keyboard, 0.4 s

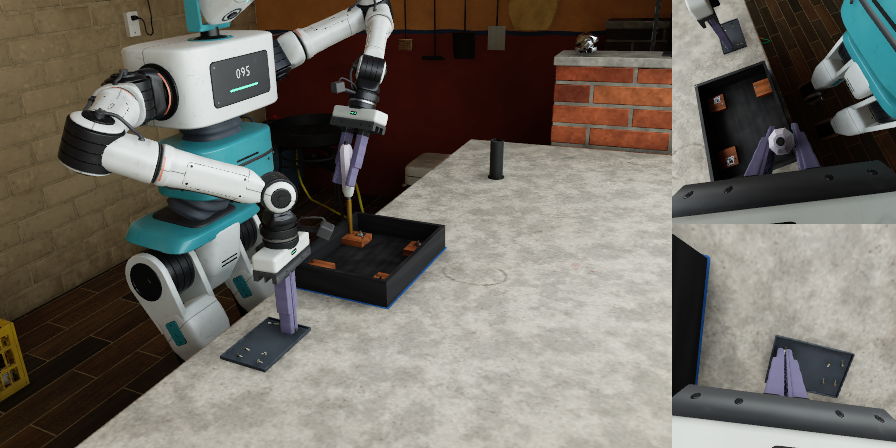R -120 621 1049, 0 100 0, -41 0 -91, 2. L -7 475 1439, -28 90 -32, -75 0 67, 28. Base. Camera 637, -2 38 93, 100 5 0

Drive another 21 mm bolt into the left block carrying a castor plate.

R> d2 r21 w3 i3 q3 l2 x2 L> x28
